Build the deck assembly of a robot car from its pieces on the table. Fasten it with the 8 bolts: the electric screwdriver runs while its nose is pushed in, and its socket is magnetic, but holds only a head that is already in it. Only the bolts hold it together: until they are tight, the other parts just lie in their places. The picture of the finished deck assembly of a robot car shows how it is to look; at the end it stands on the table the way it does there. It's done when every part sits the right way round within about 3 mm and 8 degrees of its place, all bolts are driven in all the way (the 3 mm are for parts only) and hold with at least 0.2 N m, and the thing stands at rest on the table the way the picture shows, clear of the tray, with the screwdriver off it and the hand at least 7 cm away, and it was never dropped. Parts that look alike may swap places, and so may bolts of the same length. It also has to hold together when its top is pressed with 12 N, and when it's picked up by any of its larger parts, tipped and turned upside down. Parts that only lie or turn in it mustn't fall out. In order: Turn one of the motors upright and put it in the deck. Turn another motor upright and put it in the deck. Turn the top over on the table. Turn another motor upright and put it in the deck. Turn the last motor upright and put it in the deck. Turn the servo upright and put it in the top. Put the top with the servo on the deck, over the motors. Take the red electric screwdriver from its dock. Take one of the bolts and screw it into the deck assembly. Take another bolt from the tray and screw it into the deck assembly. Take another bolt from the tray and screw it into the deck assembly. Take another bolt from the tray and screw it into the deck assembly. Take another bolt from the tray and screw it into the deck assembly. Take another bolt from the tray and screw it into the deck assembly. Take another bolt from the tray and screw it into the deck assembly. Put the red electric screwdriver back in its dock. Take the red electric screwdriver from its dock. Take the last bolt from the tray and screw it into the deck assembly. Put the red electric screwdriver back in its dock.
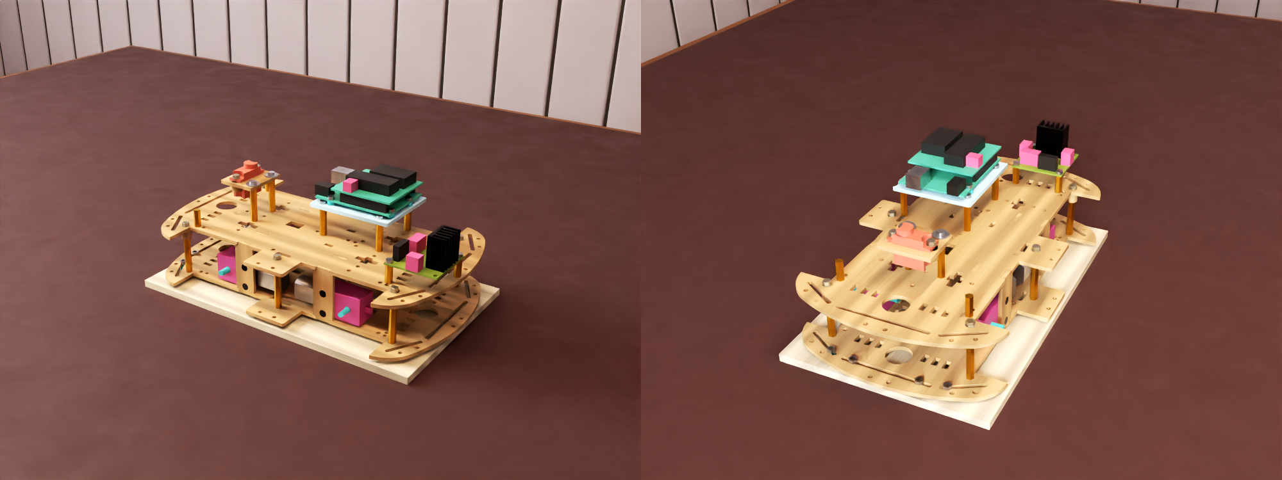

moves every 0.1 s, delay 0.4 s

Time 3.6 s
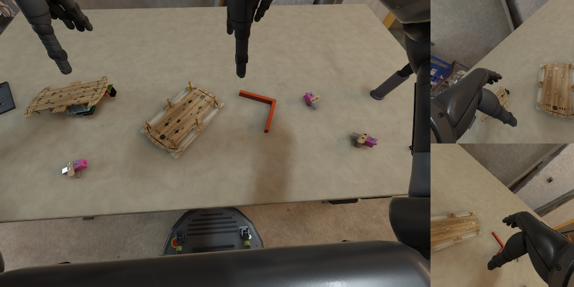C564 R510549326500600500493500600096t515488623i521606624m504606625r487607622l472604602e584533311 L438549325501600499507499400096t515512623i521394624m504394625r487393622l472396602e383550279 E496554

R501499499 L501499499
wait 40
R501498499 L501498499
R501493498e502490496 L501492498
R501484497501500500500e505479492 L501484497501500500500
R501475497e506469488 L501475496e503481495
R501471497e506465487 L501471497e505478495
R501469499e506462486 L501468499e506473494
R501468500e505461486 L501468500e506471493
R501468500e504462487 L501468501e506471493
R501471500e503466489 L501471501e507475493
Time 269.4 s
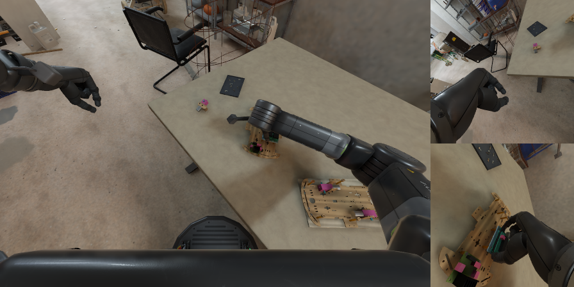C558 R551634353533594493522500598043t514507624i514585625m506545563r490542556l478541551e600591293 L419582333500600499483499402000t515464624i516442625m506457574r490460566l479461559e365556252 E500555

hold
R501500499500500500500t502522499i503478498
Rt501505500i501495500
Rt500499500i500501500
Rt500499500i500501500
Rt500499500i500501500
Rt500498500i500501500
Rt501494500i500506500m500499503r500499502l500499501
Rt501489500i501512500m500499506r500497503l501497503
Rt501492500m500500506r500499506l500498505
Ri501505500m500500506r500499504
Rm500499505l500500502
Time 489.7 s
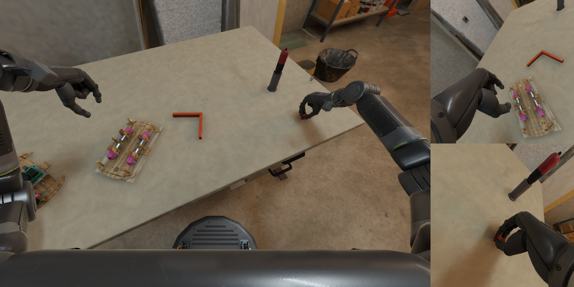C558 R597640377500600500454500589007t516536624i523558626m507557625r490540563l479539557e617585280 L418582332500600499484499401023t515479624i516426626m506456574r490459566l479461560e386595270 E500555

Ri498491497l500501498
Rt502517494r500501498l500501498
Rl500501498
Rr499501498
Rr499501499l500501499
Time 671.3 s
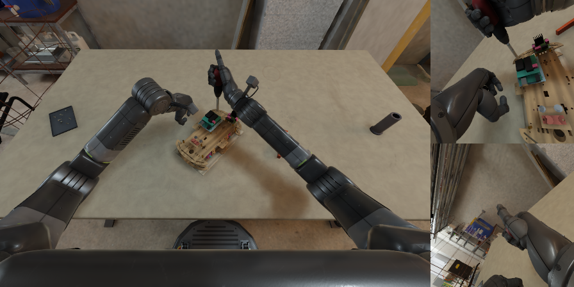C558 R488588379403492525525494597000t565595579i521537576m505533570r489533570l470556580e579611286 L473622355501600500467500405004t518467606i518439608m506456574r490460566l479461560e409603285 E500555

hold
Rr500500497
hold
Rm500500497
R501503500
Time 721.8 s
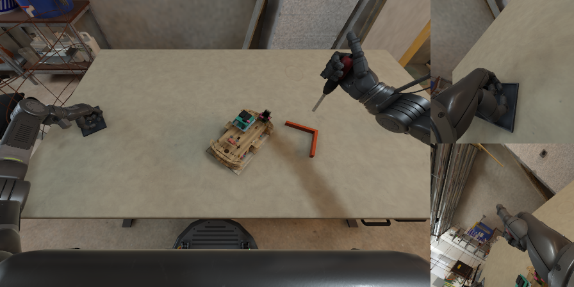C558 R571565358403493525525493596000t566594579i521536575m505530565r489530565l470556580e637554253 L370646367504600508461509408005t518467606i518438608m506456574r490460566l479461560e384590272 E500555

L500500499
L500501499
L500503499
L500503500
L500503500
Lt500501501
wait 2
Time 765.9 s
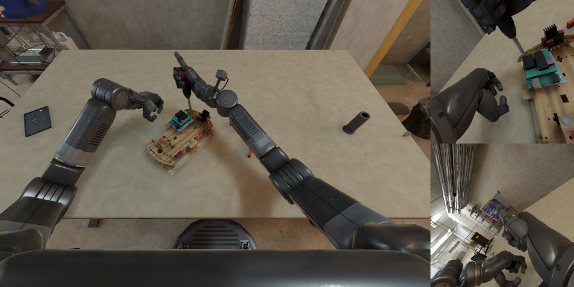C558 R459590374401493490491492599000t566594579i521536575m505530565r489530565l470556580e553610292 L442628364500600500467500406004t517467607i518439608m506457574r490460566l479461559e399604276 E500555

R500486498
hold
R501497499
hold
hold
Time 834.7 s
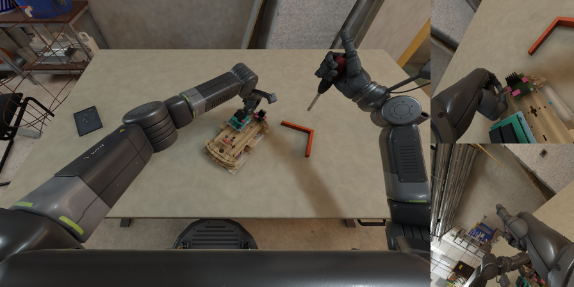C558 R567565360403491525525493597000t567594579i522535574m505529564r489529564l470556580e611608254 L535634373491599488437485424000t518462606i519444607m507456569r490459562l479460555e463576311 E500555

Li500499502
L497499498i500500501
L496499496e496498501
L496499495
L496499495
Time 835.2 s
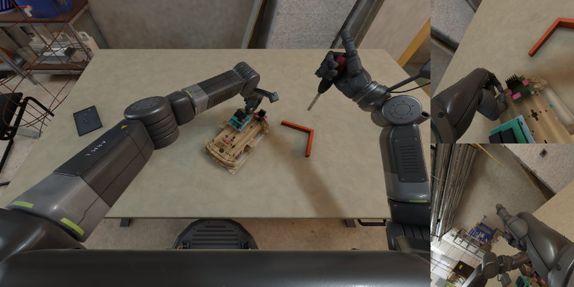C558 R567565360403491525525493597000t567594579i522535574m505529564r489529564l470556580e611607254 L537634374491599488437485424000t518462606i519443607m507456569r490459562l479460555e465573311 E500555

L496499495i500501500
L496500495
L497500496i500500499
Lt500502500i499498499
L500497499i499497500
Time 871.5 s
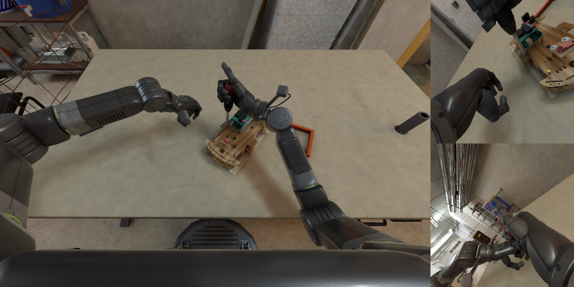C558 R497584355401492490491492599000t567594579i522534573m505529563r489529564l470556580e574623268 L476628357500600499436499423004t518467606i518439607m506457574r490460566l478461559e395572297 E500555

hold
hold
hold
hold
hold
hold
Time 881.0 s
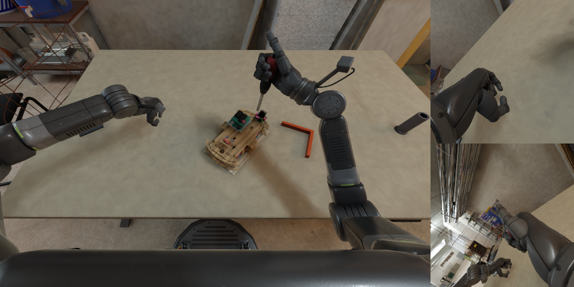C558 R526566357400491504504492600000t567594579i522534573m505529563r489528564l470556580e591617267 L440631361501600499489499401005t518467606i518439607m506457574r490460566l478461559e381571282 E500555

R552499500501507500500 L446504504500475500500
R544498500500506500500 L446503505500475501500e498497498
R533498500500505500500 L445503505500474501500
R518498500 L446503506500475501500
L447504506500475500500
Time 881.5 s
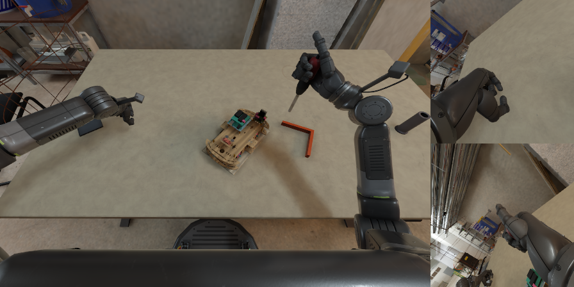C558 R553565358402491518519492598000t567594579i522534573m505529563r489528564l470556580e601615258 L413634364501600500534499406005t518467606i518439607m506457574r490460566l478461559e377570276 E500555

L448505506500474500500
L448505506500474500500
R500499499 L447504506500475501500e511502516
L448502506500475501500
L455501505501479501500
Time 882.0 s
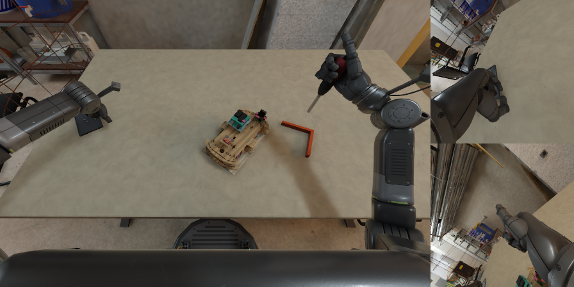C558 R567565358404490525525492596000t567594579i522534573m505529563r489528564l470556580e604613255 L385636367501600500571499430005t518467606i518439607m506457574r490460566l478461559e377570276 E500555

L466502503500484501500
L480500502500491501500
L492499500500496501500
hold
hold
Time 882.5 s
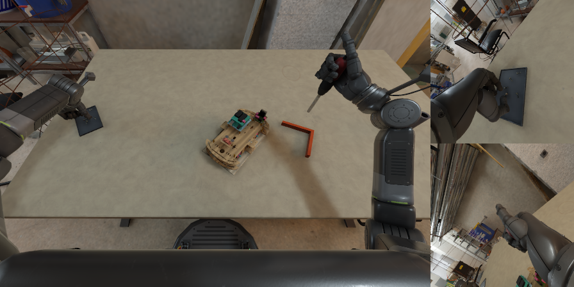C558 R567565358404491525525492596000t567594579i522534573m505529563r489528564l470556580e604613255 L359639370502600500594498467005t518467606i518439607m506457574r490460566l478461559e383572284 E500555

hold
hold
hold
hold
hold
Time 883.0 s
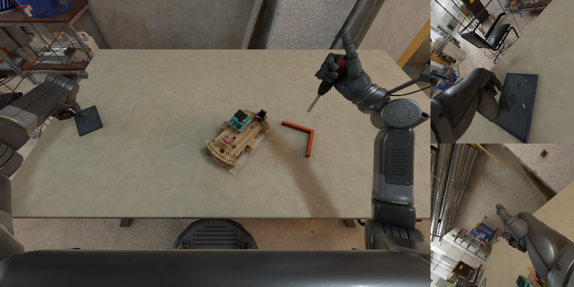C558 R567565358404491525525492596000t567594579i522534573m505529563r489528564l470556580e604614255 L354639371501600500597499475005t518467606i518439607m506457574r490460566l478461559e385572287 E500555

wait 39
L501504501501496500500
L503510504501490500500
L503514505500489500500
L502512505500490500500
L501509502500494501500
L501507500
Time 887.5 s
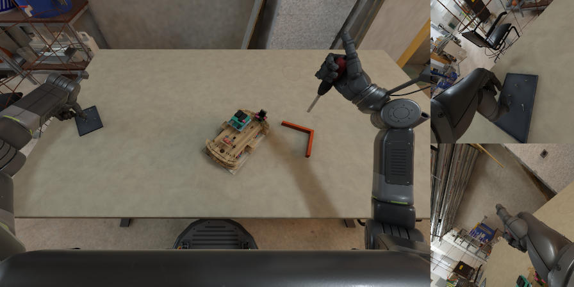C558 R567565358404491525525492596000t567594579i522534573m505529563r489528564l470556580e604614255 L354640371501600500598499478005t518467606i518439607m506457574r490460566l478461559e386573288 E500555

L500504499
hold
L500499499
hold
hold
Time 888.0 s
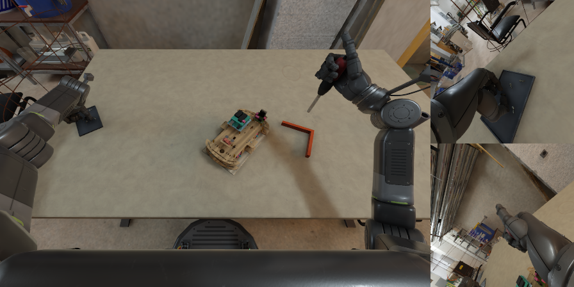C558 R567565358404490525525492596000t567594579i522534573m505529563r489528564l470556580e604614255 L355646373500600500600500490005t518467606i518439607m506457574r490460566l478461559e395576295 E500555

hold
L500499499
L500501499
L500503499
L500503499
L501502500
Li499499501
Lt499500501
L501502499500500499500i499499502
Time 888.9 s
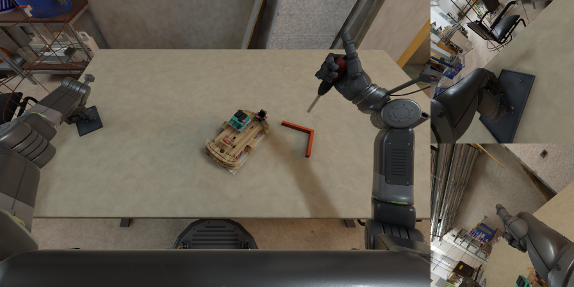C558 R567565358404490525525492596000t567594579i522534573m505529563r489528564l470556580e604614255 L355647373500600500600500490005t518467606i518439607m506457574r490460566l478461559e396576295 E500555

hold
hold
Lt500501501
L501502499t501500500i500500501
L501501499t500497499i500502499m500500499r500500499
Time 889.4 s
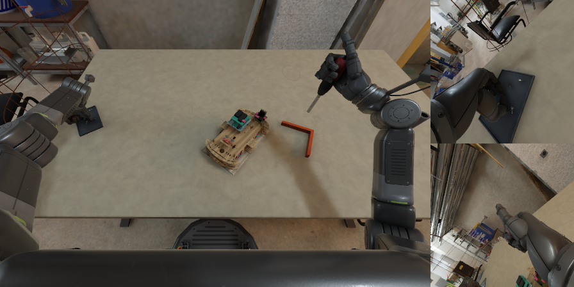C558 R567565358404490525525492596000t567594579i522534573m505529563r489528564l470556580e604614255 L355647373500600501600500490004t517467606i518439607m506457574r490460566l478461559e396577296 E500555

Lt501495498i501504498m500500497r500500497l501500497
Lt501494498i501505498
Lm500500497r500500497
L501499499i500503500m500500497r500500497l501499498
Lt500498499m500500497r500500497l501499498
L500499499i500502500m500500497r500500497l500500498
Lt500498500i501503500m500500497r500500497l500500498
Lt500498500m500500497l500500498
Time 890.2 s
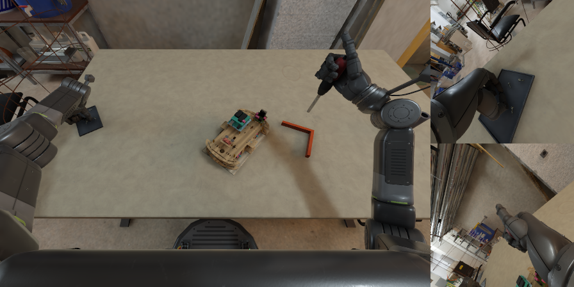C558 R567565358404490525525492596000t567594579i522534573m505529563r489528564l470556580e604614255 L355648373501600500600499490000t518461604i519443605m506457571r490460563l479461556e396577296 E500555

Lt500497500m500500497r500499498l500499498
Lt500496499i500503499m500499498
Ll500499499
L500501499i500504499m500499499r499499499
Lt500496498m500499499l500499499
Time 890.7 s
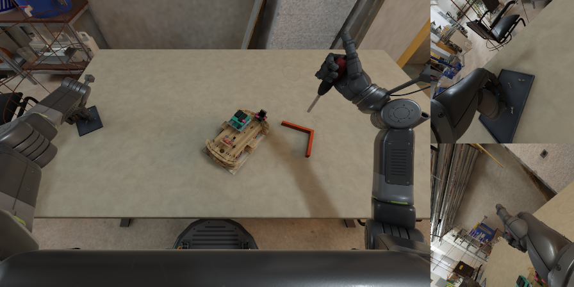C558 R567565358404490525525492596000t567594579i522534573m505529563r489528564l470556580e604614255 L355648373501600500600499490000t519460604i520446606m506457565r491460559l479460553e396577296 E500555

Lr499499499
Lr500498499
Le508517497
hold
L499501498t500498499i500502499
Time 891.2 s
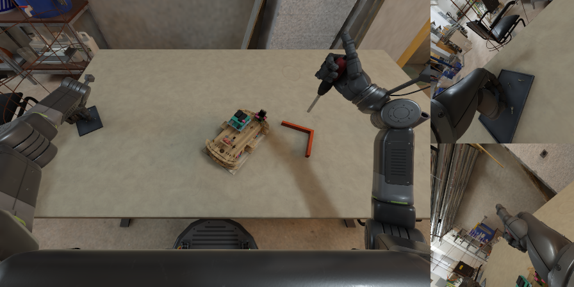C558 R567565358404490525525492596000t567594579i522534573m505529563r489528564l470556580e604614255 L355648373501600501599499490000t518459605i519446606m506455563r490459557l478459551e396577296 E500555

hold
L499500498t500499500i500501500m500500501r500500501l500500501
Lm500501502r500501502l500501502
L499499498i500501500m500501503r500501502
Li500500501m500501503r500501502l501501502
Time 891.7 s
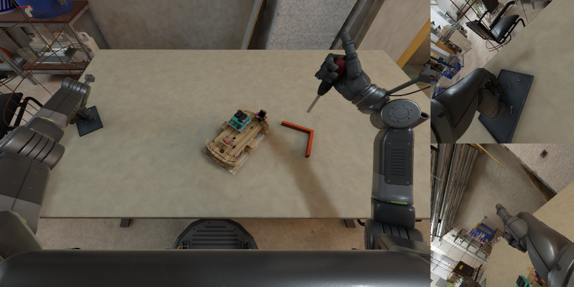C558 R567566358404490525525492596000t567594579i522534573m505529563r489528564l470556580e604614255 L355648374501600501599499490000t518459605i519446606m506455563r490457556l478458551e398581295 E500555

L500497498m500500503r500500502
L500496498t500499500r500500502l501501502
L500494499i500501500m500500502
L500492500i500501499
L500492500r500501501l500500501
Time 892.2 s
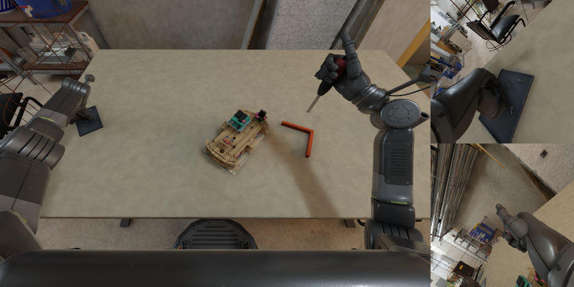C558 R567566358404490525525492596000t567594579i522534573m505529563r489528564l470556580e604614255 L355648373501600500599499490000t518460605i519446607m506456565r490458558l478459553e398581295 E500555

Lm500500501
hold
hold
hold
Lm500500501
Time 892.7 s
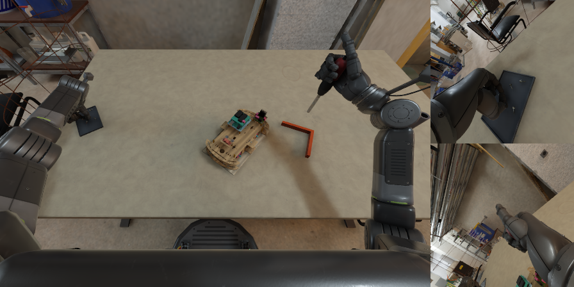C558 R567565358404490525525492596000t567594579i522534573m505529563r489528564l470556580e604614255 L355645373501600500600499490000t518459606i519446607m506456568r490459561l479460555e397580294 E500555

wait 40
L501494499
L501484499
L502472498
L503461499
L507455499
L513451499
L522454498500503500500e488486495
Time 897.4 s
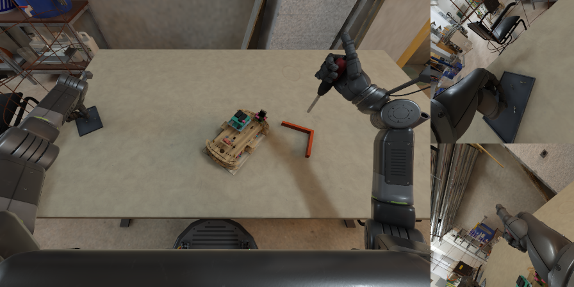C558 R567566358404490525525492596000t567594579i522534573m505529563r489528564l470556580e604614255 L355643373501600500600499490000t518459606i519446607m506457569r490459561l479460555e396580294 E500555

L531461498499508500500
L541473498498513499500
L550484498498517499500
L554493498498518499500
L555498499499518499500e500504499
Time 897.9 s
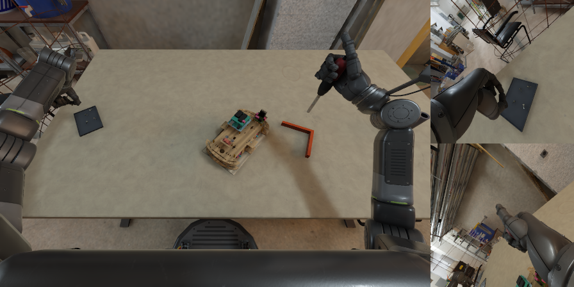C558 R567566358404490525525492596000t567594579i522534573m505529563r489528564l470556580e604614255 L360621373500600501599500489000t518459606i519446607m506457569r490459561l479460555e389574290 E500555

R500498499500501499500 L554500500499518499500
L555500499498518499500
L555500498498518499500
L556499498499518499500
L556499498499518499500
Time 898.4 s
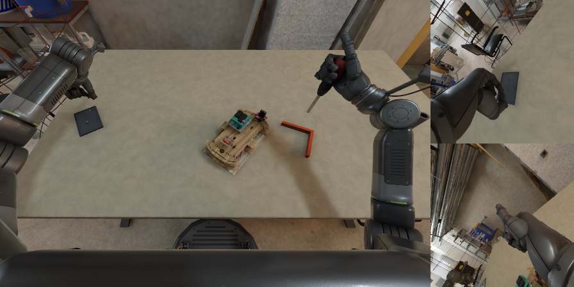C558 R567566359404490525525492596000t567594579i522534573m505529563r489528564l470556580e604614255 L385614373501600498593499462000t518459606i519446607m506457569r490459561l479460555e387574288 E500555

L556498499498518499500e513502512
L555498499498517499500
L554498500499517499500
L554499500499517499500
R500498498 L555499500499518499500
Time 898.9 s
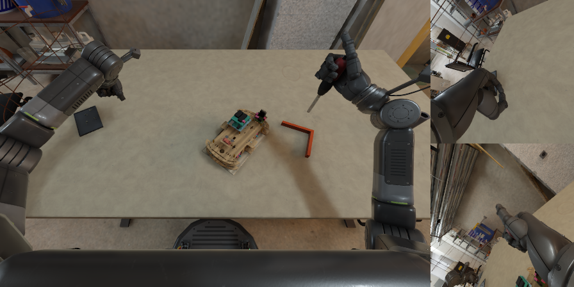C558 R567565359404491525526492596000t567594579i522534573m505529563r489528564l470556580e604614255 L413614372501600496576497435000t518459606i519446607m506457569r490459561l479460555e391577291 E500555

L556499500499518499500e523501515
L556499499499518499500
L555499499499517499500
L554499499498518499500
L553498499498518499500
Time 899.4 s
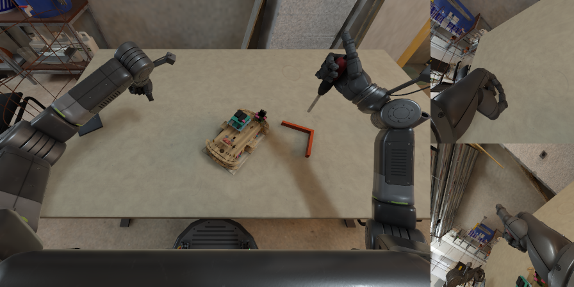C558 R567565358404491525526492596000t567594579i522534573m505529563r489528564l470556580e604613255 L441613372500600493553494415000t518459606i519446607m506457569r490459561l479460555e400579298 E500555

L552498499499517499500e527497513
L552498498500517499500
L553499497499518499500
L554500498499518499500
L555499500499517499500
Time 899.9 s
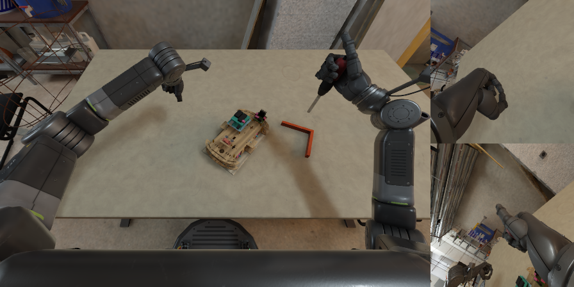C558 R567566358404491526526492596000t567594579i522534573m505529563r489528564l470556580e604614255 L469613373498599490524491403000t518459606i519446607m506457569r490459561l479460555e414579305 E500555

L554498500499517499500
L554498501499518499500
L554498501499518498500e540490506
L555498499499518498500
L552501498499518499500e539482504
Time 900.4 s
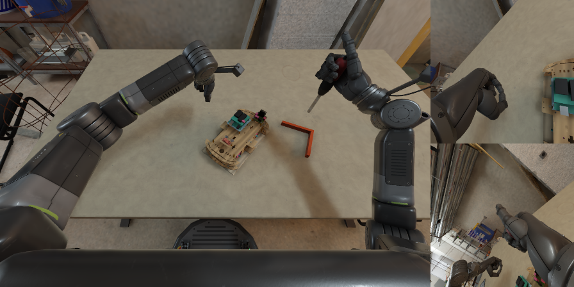C558 R567565358404491526526492596000t567594579i522534573m505529563r489528564l470556580e603614255 L496613373496599489493489401000t518459606i519446607m506457569r490459561l479460555e431578311 E500555

L548508498499519499500e536478503
L537516499500518499500e529481501
L523526499500516498500e521491498
L511530499500514498500
L503527499500510499500e508507497
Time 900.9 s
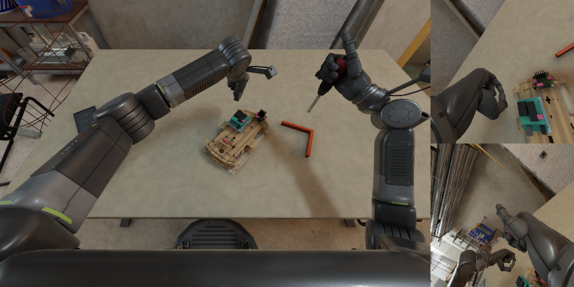C558 R567565358404491525526492596000t567594579i522534573m505529563r489528564l470556580e603613254 L524614373493599488462486409000t518459606i519446607m506457569r490459561l479460555e451572314 E500555

L499520499500506499500
hold
hold
L499498499500500500500
hold
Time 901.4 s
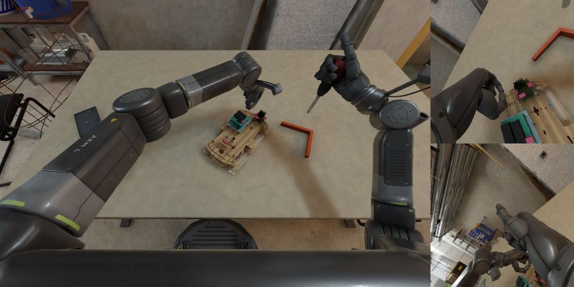C558 R567566358404491525526492596000t567594579i522534573m505529563r489528564l470556580e603614255 L535626373491599489439486422000t518459606i519446607m506457569r490459561l479460555e461569314 E500555

hold
hold
hold
hold
hold
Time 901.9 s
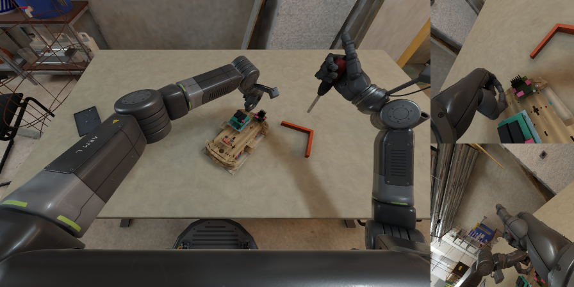C558 R567566358404491525526492596000t567594579i522534573m505529563r489528564l470556580e603614255 L535629373491599489437486424000t518459606i519446607m506457569r490459561l479460555e461570313 E500555

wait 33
L499500499
L499506499
L499511498
L499511498
L499507498
hold
L499500499
hold
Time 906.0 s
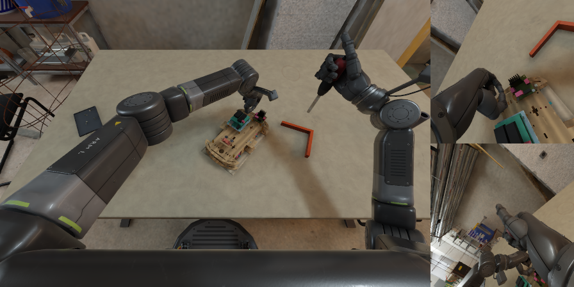C558 R567566358404491525526492596000t567594579i522534573m505529563r489528564l470556580e603614255 L535632373491599489437486424000t518459606i519446607m506457569r490459561l479460555e462571313 E500555

L499499499
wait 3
L499500499
L499501499
L499501499
hold
hold
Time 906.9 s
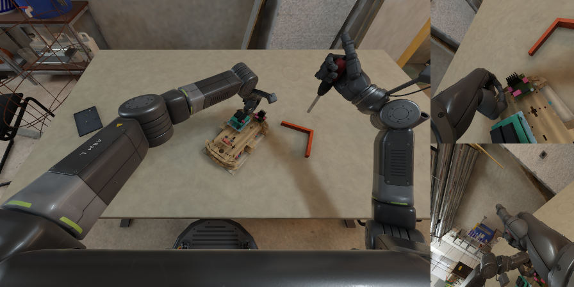C558 R567566358404491525526492596000t567594579i522534573m505529563r489528564l470556580e603614255 L535634373491599489437486424000t518459606i519446607m506457569r490459561l479460555e462573313 E500555

hold
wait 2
Le503507497
hold
L499500498
L499500499
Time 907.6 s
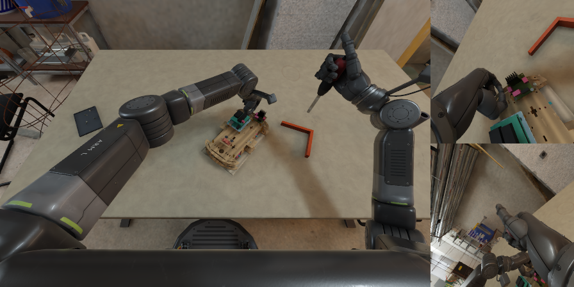C558 R567566358404491525526492596000t567594579i522534573m505529563r489528564l470556580e603614255 L535634373491599489437486424000t518459606i519446607m506457569r490459561l479460555e462573312 E500555

hold
hold
hold
hold
hold
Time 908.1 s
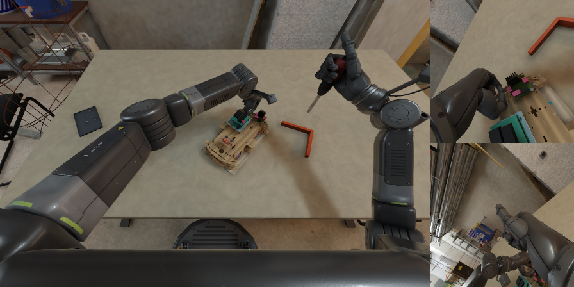C558 R567566358404491525526492596000t567594579i522534573m505529563r489528564l470556580e603614255 L535634373491599489437486424000t518459605i519446607m506457569r490459561l479460555e463575312 E500555

hold
hold
Le503506497
hold
hold
Lt500501500i500499500
hold
Lt500502500i500498500
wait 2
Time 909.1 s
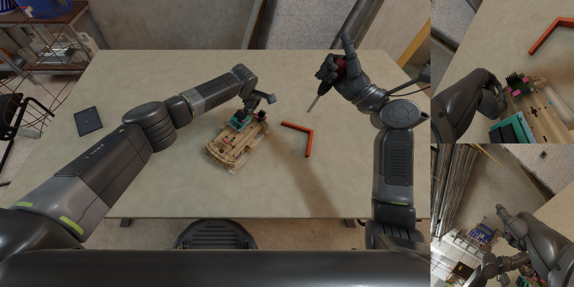C558 R567566358404491525526492596000t567594579i522534573m505529563r489528564l470556580e603614255 L535634373492599489437486424000t518459605i519446607m506457569r490459561l479460555e463576311 E500555

hold
Li499498501
L500499499e503495501
L502499499i499498502
L503499500
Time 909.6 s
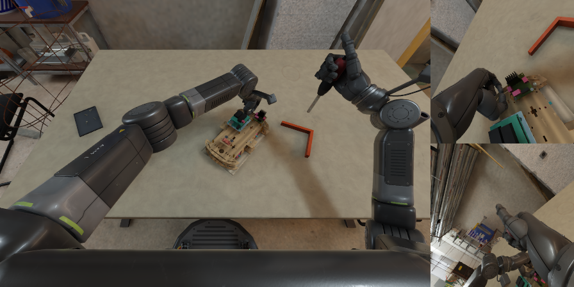C558 R567566358404491525526492596000t567594579i522534573m505529563r489528564l470556580e603614255 L535635373491599489437486424000t518461605i519445606m506456569r490459561l479460555e463576311 E500555

L502499501i499498502e507494501
L501499501
hold
L498499498
L497499496e496498502
